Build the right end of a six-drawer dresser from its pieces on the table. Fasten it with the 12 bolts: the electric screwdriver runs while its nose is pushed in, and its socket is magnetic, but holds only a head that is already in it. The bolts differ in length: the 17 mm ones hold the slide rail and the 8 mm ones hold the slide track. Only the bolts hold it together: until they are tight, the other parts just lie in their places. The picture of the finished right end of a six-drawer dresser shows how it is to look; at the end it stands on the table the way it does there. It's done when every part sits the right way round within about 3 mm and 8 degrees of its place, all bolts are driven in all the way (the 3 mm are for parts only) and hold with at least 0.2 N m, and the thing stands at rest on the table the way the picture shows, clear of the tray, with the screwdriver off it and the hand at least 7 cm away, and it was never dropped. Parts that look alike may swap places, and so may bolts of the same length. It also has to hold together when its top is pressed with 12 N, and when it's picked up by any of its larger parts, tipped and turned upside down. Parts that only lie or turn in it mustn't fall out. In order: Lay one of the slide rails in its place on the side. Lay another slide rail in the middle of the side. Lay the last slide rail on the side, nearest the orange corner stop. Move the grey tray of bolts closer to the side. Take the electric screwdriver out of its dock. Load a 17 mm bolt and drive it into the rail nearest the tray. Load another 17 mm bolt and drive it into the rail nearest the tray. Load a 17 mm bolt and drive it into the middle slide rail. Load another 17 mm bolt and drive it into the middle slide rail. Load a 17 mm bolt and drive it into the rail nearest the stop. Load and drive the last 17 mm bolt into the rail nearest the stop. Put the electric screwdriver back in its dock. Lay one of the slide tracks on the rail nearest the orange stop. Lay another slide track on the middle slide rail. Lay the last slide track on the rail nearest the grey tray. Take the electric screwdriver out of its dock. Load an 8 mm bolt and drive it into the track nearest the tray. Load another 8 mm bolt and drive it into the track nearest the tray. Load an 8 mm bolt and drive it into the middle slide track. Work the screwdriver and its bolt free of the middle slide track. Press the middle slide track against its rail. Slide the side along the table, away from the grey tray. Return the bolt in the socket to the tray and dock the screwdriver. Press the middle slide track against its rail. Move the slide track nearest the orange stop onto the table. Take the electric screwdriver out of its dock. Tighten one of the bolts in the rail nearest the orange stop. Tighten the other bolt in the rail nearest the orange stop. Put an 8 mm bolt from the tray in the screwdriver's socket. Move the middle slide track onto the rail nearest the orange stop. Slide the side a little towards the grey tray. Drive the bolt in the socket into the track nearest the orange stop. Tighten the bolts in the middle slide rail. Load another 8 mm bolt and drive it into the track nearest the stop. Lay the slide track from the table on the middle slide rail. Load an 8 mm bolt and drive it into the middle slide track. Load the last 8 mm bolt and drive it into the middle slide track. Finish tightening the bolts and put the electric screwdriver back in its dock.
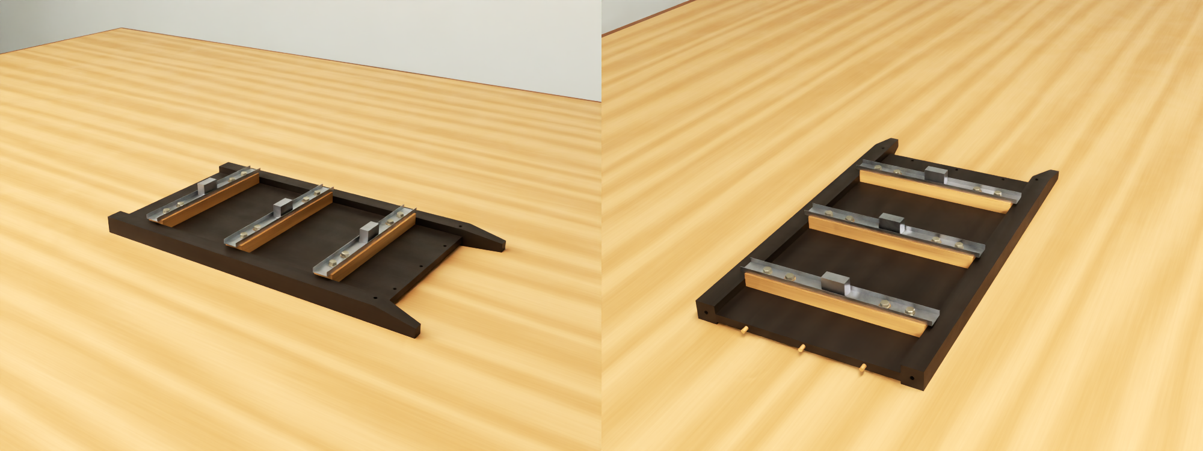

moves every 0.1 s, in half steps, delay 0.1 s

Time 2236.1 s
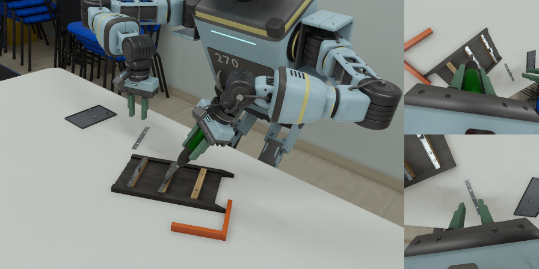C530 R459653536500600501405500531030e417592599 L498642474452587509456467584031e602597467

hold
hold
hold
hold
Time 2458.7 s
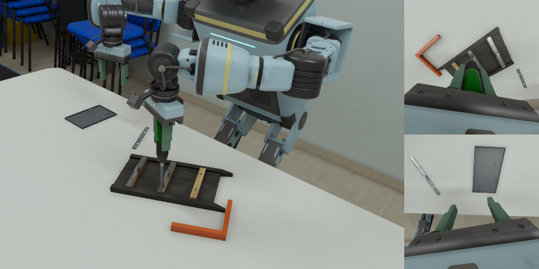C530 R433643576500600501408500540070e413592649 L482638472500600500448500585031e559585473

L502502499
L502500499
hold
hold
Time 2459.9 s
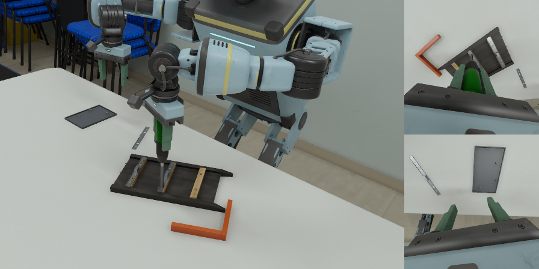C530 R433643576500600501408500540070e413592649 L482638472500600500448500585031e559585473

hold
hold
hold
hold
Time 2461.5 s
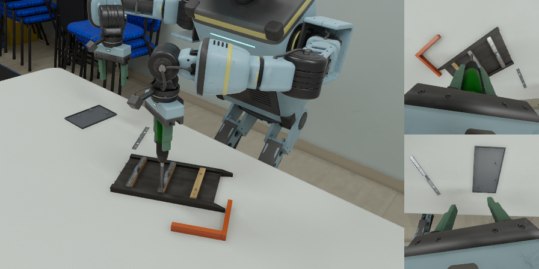C530 R433643576500600501408500540070e413592649 L482638472500600500448500585031e559585473

hold
hold
hold
hold
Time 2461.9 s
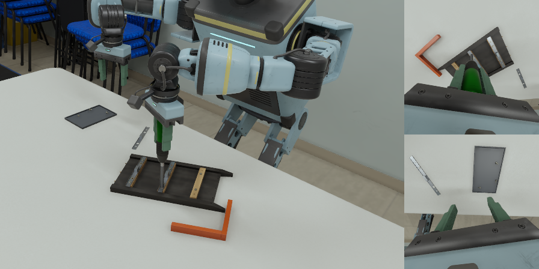C530 R433643576500600501408500540070e413592649 L482638472500600500448500585031e559585473

hold
hold
hold
hold
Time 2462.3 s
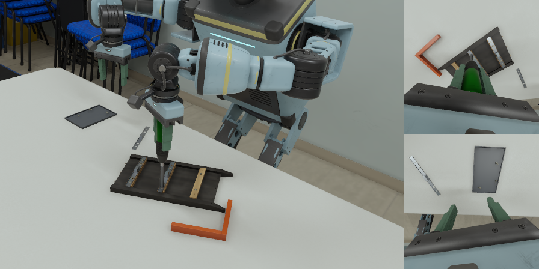C530 R433643576500600501408500540070e413592649 L482638472500600500448500585031e559585473

hold
hold
hold
hold
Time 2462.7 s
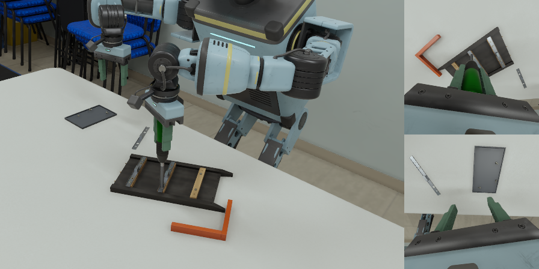C530 R433643576500600501408500540070e413592649 L482638472500600500448500585031e559585473

hold
hold
hold
hold
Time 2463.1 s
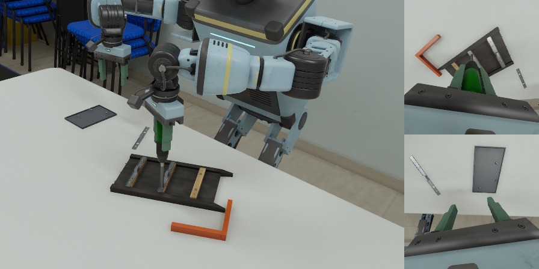C530 R433643576500600501408500540070e413592649 L482638472500600500448500585031e559585473

hold
hold
hold
hold
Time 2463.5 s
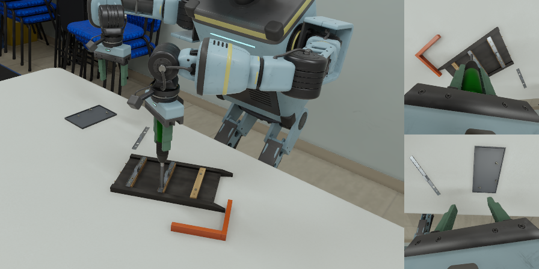C530 R433643576500600501408500540070e413592649 L482638472500600500448500585031e559585473

hold
hold
hold
hold
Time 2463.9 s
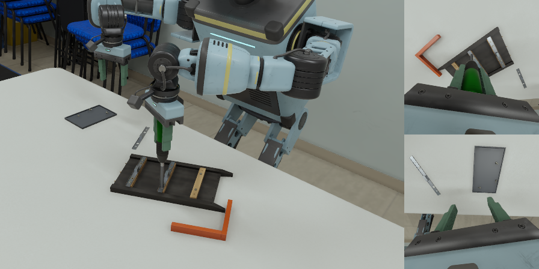C530 R433643576500600501408500540070e413592649 L482638472500600500448500585031e559585473

hold
hold
hold
hold
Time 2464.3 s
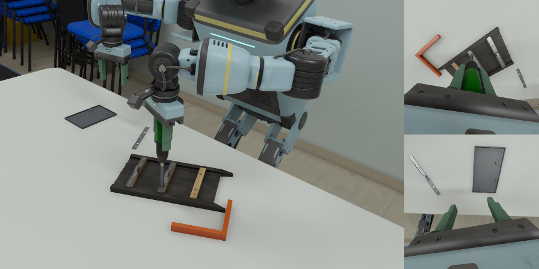C530 R433643576500600501408500540070e413592649 L482638472500600500448500585031e559585473

hold
hold
hold
hold
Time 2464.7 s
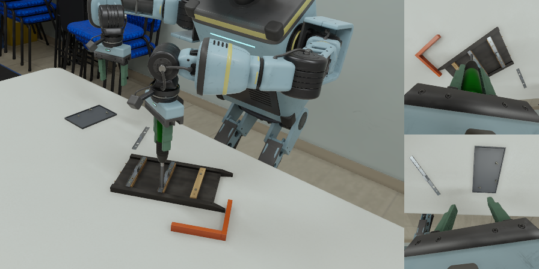C530 R433643576500600501408500540070e413592649 L482638472500600500448500585031e559585473

hold
hold
hold
hold
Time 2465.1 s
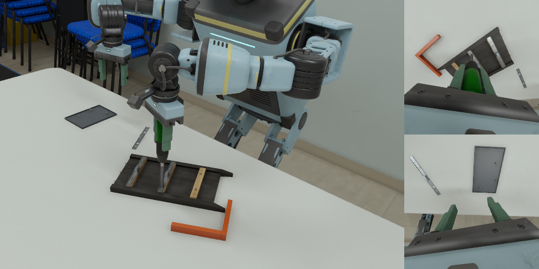C530 R433643576500600501408500540070e413592649 L482638472500600500448500585031e559585473

hold
hold
hold
hold
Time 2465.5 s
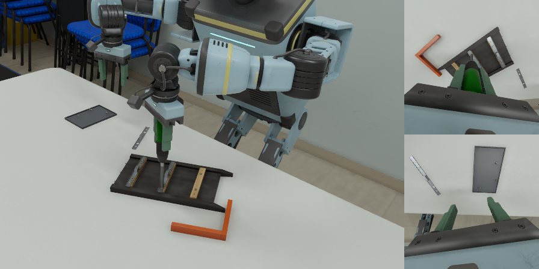C530 R433643576500600501408500540070e413592649 L482638472500600500448500585031e559585473

hold
hold
hold
hold
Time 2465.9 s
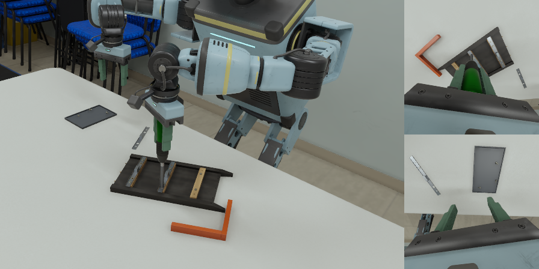C530 R433643576500600501408500540070e413592649 L482638472500600500448500585031e559585473

hold
hold
hold
hold
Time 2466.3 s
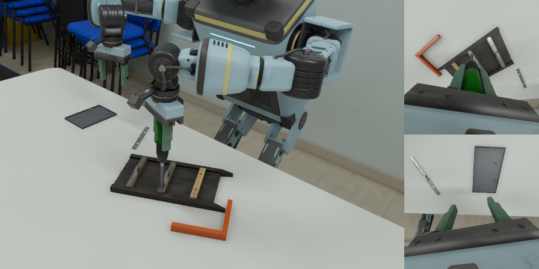C530 R433643576500600501408500540070e413592649 L482638472500600500448500585031e559585473

hold
hold
hold
hold
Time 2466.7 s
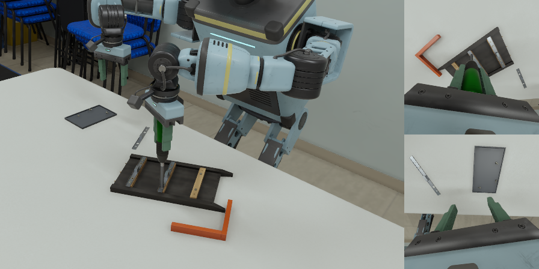C530 R433643576500600501408500540070e413592649 L482638472500600500448500585031e559585473

hold
hold
hold
hold
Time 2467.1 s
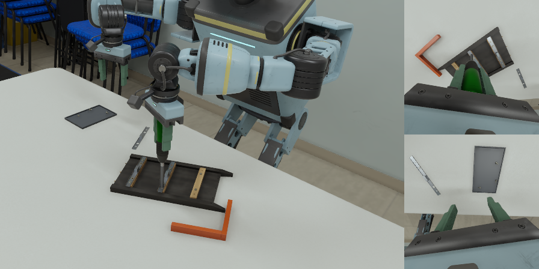C530 R433643576500600501408500540070e413592649 L482638472500600500448500585031e559585473

hold
hold
hold
hold
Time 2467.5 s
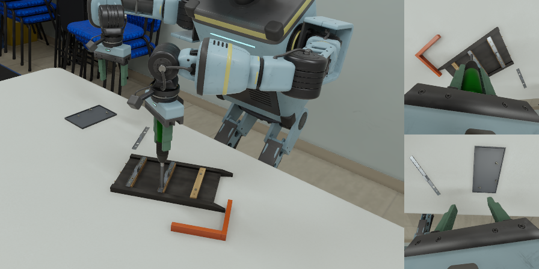C530 R433643576500600501408500540070e413592649 L482638472500600500448500585031e559585473

hold
hold
hold
hold
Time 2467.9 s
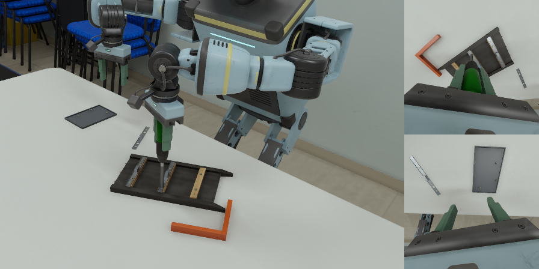C530 R433643576500600501408500540070e413592649 L482638472500600500448500585031e559585473

hold
hold
hold
hold
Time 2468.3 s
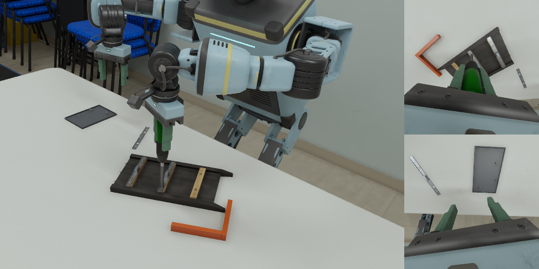C530 R433643576500600501408500540070e413592649 L482638472500600500448500585031e559585473

hold
hold
hold
hold
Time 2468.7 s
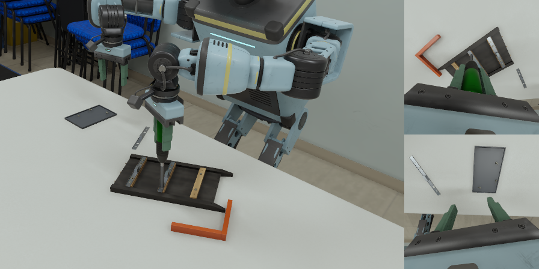C530 R433643576500600501408500540070e413592649 L482638472500600500448500585031e559585473

hold
hold
hold
hold
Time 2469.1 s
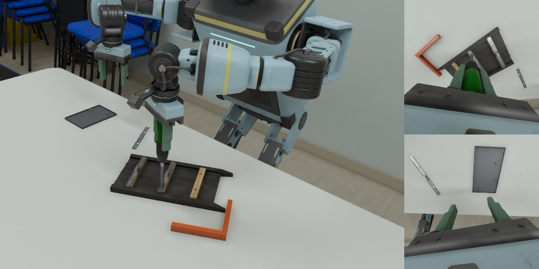C530 R433643576500600501408500540070e413592649 L482638472500600500448500585031e559585473

hold
hold
hold
hold
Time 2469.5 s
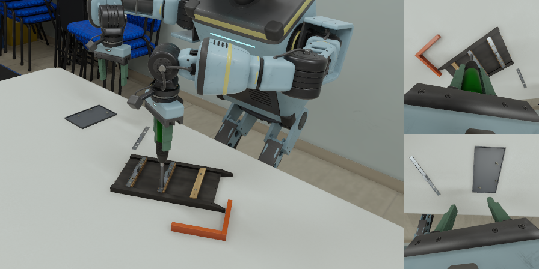C530 R433643576500600501408500540070e413592649 L482638472500600500448500585031e559585473

hold
hold
hold
hold
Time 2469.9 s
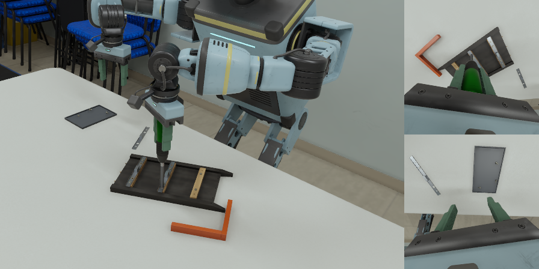C530 R433643576500600501408500540070e413592649 L482638472500600500448500585031e559585473

hold
hold
hold
hold
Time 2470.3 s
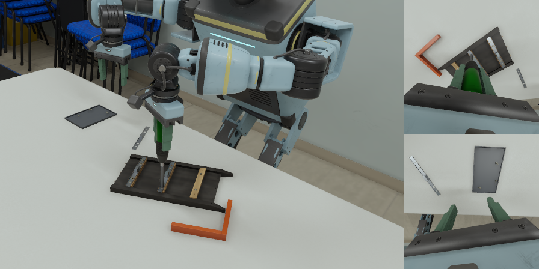C530 R433643576500600501408500540070e413592649 L482638472500600500448500585031e559585473

hold
hold
hold
hold
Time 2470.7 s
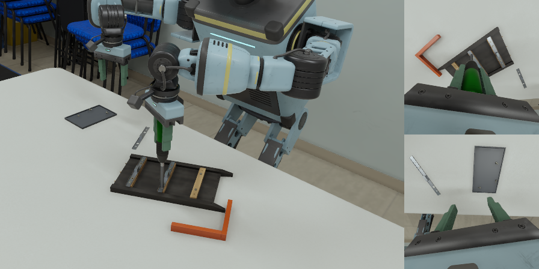C530 R433643576500600501408500540070e413592649 L482638472500600500448500585031e559585473

hold
hold
hold
hold
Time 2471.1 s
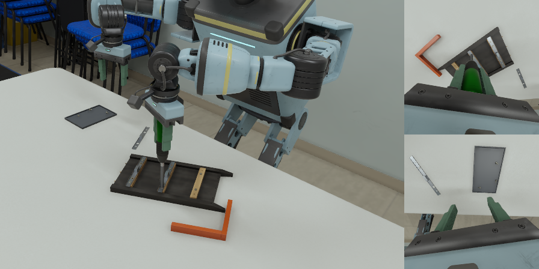C530 R433643576500600501408500540070e413592649 L482638472500600500448500585031e559585473

hold
hold
hold
hold
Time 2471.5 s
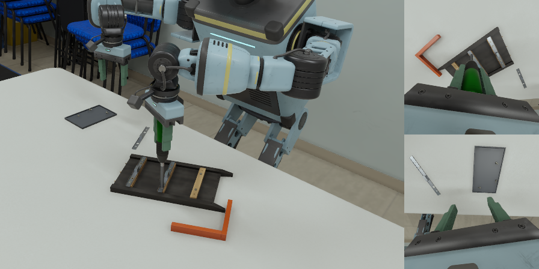C530 R433643576500600501408500540070e413592649 L482638472500600500448500585031e559585473

hold
hold
L500500500
L500498500
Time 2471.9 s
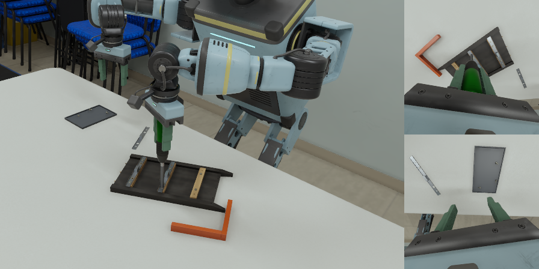C530 R433643576500600501408500540070e413592649 L482638472500600500448500585031e559585473

L499498498
L499496498
hold
hold
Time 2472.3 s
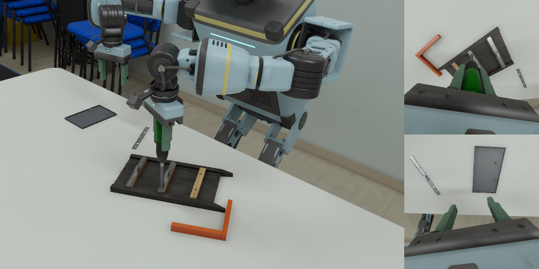C530 R433643576500600501408500540070e413592649 L482638472501600500448500585031e559585473

hold
hold
hold
hold
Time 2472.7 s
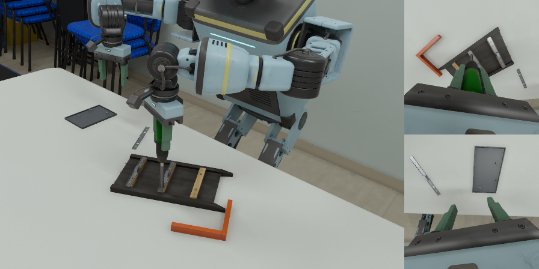C530 R433643576500600501408500540070e413592649 L482637472501600500448500585031e558585474

hold
hold
hold
hold
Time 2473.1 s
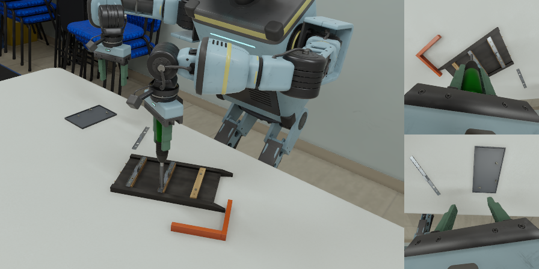C530 R433643576500600501408500540070e413592649 L482637472500600500448500585031e558585474

hold
hold
hold
hold
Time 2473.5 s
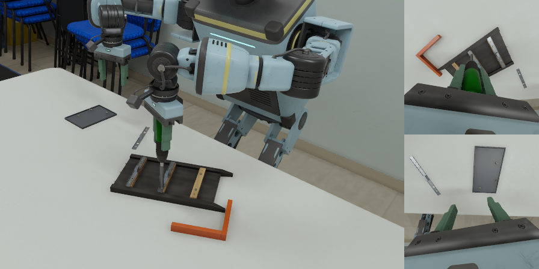C530 R433643576500600501408500540070e413592649 L482637472500600500448500585031e558585474

hold
hold
hold
hold
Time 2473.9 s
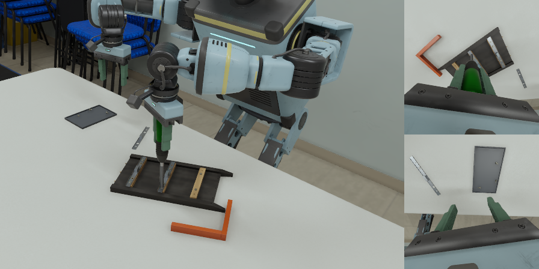C530 R433643576500600501408500540070e413592649 L482637472500600500448500585031e558585474

hold
hold
hold
hold
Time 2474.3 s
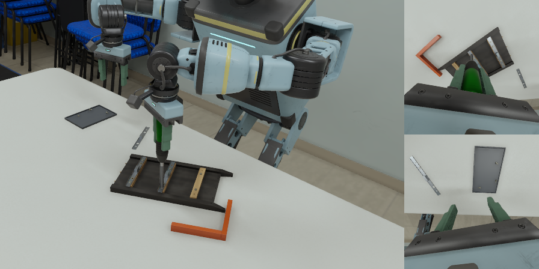C530 R433643576500600501408500540070e413592649 L482637472500600500448500585031e558585474

hold
hold
hold
hold
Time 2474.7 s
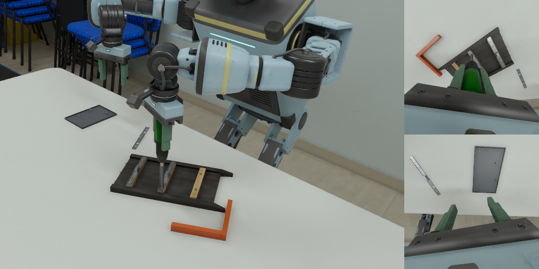C530 R433643576500600501408500540070e413592649 L482637472500600500448500585031e558585474

hold
hold
hold
hold
